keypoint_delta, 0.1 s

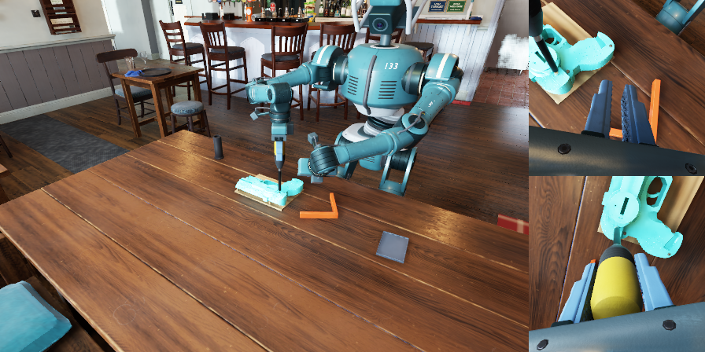R 41 472 946, 0 100 0, 9 0 100, 37. L 145 511 876, -1 64 77, 100 5 -3, 12. Base. Camera 1443, -1 51 86, 100 3 0

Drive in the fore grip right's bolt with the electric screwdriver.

R500497501502500537496500464 L500500500 B500500500
